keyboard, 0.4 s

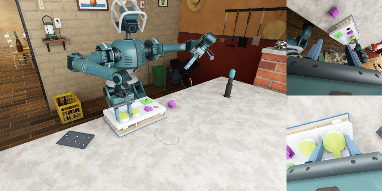R -105 454 707, 0 100 0, -82 0 -57, 56. L 268 282 992, -61 76 -20, -13 -35 -93, 63. Base. Camera 530, 0 43 90, 100 1 0

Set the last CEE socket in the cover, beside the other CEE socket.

R> r1 z15 L> a1 f1
